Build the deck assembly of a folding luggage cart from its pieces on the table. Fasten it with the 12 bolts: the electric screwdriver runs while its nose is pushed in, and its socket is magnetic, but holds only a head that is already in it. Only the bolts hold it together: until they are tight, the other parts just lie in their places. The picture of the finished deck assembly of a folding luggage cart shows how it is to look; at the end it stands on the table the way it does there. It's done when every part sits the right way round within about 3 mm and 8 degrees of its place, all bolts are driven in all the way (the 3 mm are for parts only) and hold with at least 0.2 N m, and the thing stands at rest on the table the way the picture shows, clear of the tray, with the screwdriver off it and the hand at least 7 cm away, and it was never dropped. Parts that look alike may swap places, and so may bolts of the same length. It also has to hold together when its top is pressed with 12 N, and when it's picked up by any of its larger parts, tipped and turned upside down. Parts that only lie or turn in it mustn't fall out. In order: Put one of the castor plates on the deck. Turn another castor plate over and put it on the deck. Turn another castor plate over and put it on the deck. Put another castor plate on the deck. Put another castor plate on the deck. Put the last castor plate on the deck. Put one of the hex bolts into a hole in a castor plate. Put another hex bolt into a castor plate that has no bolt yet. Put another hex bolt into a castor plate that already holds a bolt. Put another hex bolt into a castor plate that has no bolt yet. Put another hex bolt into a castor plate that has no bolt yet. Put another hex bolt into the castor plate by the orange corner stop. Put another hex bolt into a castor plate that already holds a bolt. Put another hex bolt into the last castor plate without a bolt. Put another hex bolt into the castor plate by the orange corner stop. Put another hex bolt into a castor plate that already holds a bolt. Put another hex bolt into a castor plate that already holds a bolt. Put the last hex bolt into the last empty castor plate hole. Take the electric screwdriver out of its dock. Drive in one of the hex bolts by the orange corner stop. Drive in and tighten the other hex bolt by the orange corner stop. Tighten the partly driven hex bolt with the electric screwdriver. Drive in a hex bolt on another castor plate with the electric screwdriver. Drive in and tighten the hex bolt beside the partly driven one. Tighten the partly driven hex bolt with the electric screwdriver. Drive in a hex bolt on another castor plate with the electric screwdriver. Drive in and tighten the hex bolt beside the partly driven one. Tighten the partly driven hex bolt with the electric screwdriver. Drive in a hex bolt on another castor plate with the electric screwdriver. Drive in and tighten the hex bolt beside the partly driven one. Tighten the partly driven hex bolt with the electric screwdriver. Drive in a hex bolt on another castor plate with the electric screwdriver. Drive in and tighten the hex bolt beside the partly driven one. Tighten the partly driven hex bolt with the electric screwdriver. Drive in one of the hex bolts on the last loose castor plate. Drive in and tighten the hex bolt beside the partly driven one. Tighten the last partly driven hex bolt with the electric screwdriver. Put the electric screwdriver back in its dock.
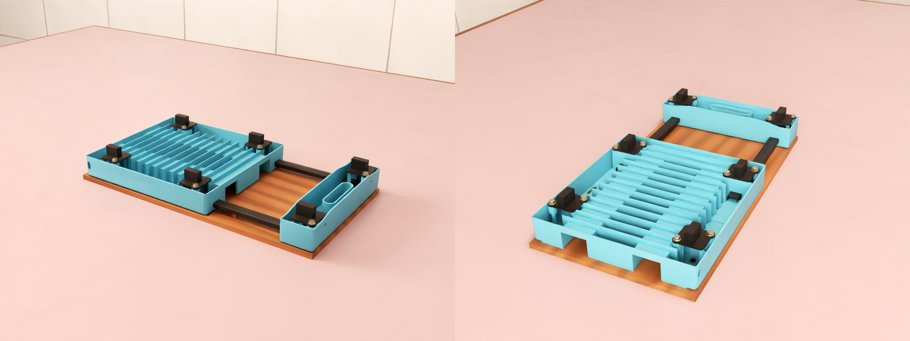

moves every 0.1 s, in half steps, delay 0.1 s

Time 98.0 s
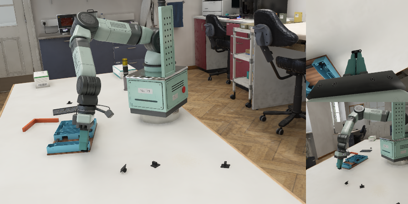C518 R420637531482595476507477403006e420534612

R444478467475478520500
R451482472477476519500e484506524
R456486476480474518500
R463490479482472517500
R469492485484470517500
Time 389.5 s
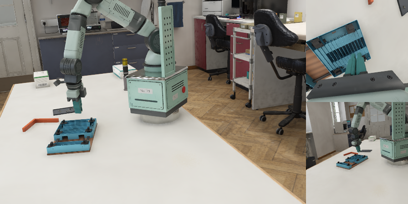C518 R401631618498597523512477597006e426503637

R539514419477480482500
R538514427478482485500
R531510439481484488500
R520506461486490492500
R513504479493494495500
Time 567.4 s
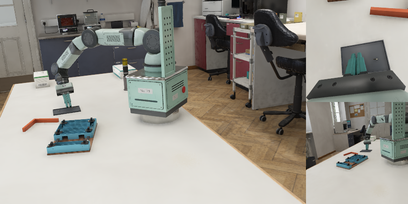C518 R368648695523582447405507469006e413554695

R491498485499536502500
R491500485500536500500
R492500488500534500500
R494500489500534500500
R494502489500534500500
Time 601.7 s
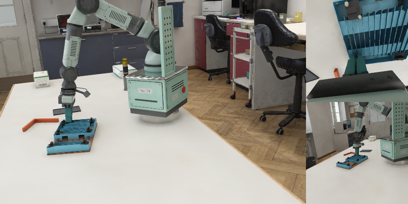C518 R385644627487599499509500400008e421510636

R500486500499500502500
R497482501497506501500
R494482504495514502512
R491484507492522503500
R487488510491528505500
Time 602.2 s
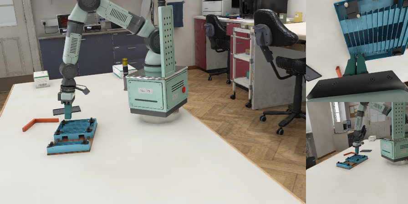C518 R384640628486599497505498400012e423507638

R485490511489532506500
R487490512486534507500
R484490513486536507500
R484492513487534506500
R486494514487534506500
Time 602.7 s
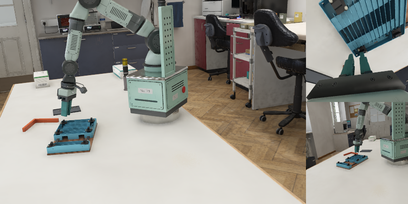C518 R380637630479597492476487404020e423505644

R485492516486536507500
R484492513487534506500
R484494517487534506500
R484496517487534506500
R484496517486534507500
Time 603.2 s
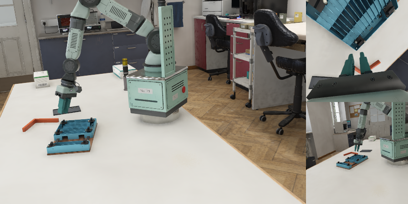C518 R376635635470595489448474418020e423504651

R486496518484534507500
R485496520485534505500
R485496520485534505500
R485496522484534507500e496508546
R487498523484534507500
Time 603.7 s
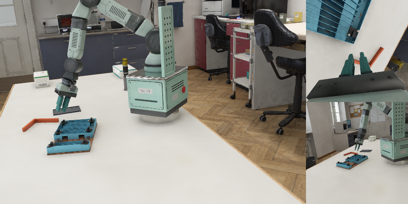C518 R372634640462591487427462443020e422505660

R487500523484534507500
R487500521484534507500
R488500525484534507500
R488498525484532507500
R490500526484532507500
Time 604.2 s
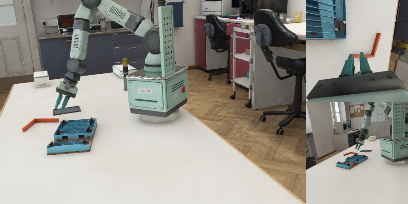C518 R369634646452587488417451475020e422508672

R490500526484532507500
R489500528482534508500
R491500529482534508500
R491500529484534507500
R490500530484532507500
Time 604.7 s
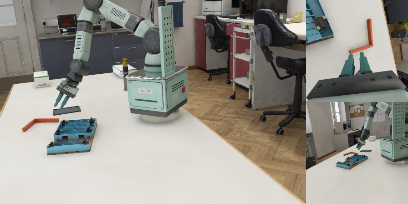C518 R366634653443582491418444509020e422512684

R492502531484532508500
R494502532483532510500
R494500532481532510500
R493500534481532510500
R495502533481532510500
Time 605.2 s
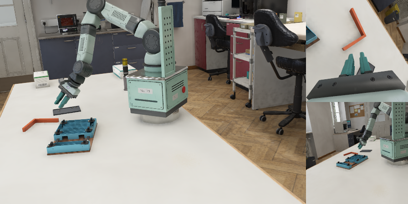C518 R364634661436577497429442541020e424518696

R497502533483532510500
R498500536483532510500
R498502536483532510500
R498502536481532510500
R499502534481530510500
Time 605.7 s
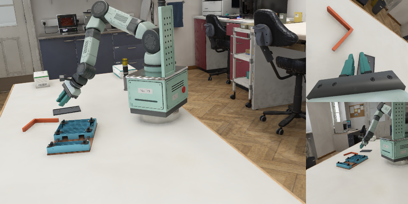C518 R363634671429570506451446568020e427526707

R501504535482530512500
R502506538481532514500
R504506538482530512500
R503506540482530512500
R506506539481530514500
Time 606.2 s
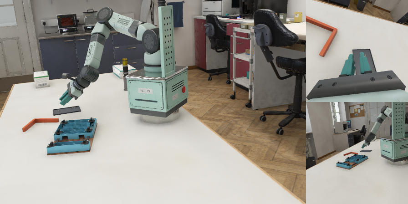C518 R364636680425564515479456587020e432535717

R508508540481532514500
R508510540483530515500
R508510540483530515500
R510512539482530517500
R512514539482530517500
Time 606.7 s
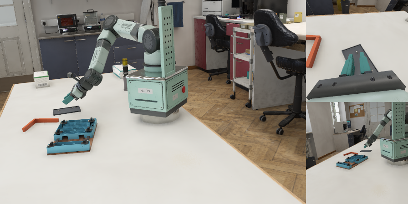C518 R365638691423558526509470595020e438546726

R512514539482528517500
R512514539484528517500
R515518536484526517500
R512518529488522513500
R509518521492516510500
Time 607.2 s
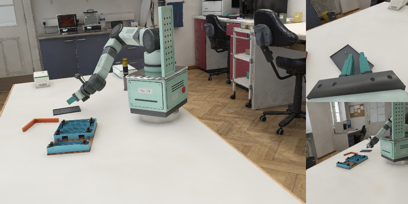C518 R369642701423551538537489592020e446559733

R504518510
R502516505499502502500
R499512502
hold
R500502500
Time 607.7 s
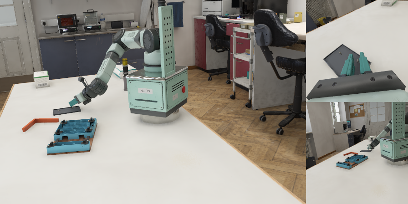C518 R370646704423549541544494589020e448566734

hold
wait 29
R498502499500500500490
R496504500500502500500
R496506500
R496506500502502501500
